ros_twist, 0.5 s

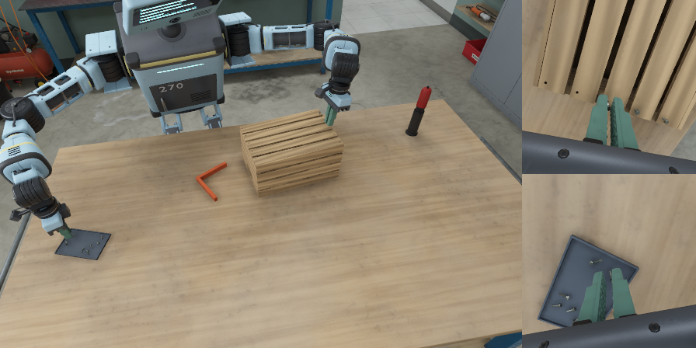R 562 -484 34, -1 0 -100, -97 -23 1, 10. L 503 449 190, 2 -14 -99, -100 -9 0, 6. Base. Camera 1342 -26 931, -66 17 -73, 30 95 -4

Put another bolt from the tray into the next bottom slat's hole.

right_twist: {linear: {x: 0.001, y: 0.000, z: -0.026}, angular: {x: 0.00, y: 0.00, z: 0.03}}
right_gripper: {position: 0.010}
left_twist: {linear: {x: 0.000, y: 0.000, z: -0.012}, angular: {x: 0.00, y: 0.00, z: 0.00}}
left_gripper: {position: 0.000}
cmd_vel: {linear: {x: 0.000, y: 0.000}, angular: {z: 0.000}}
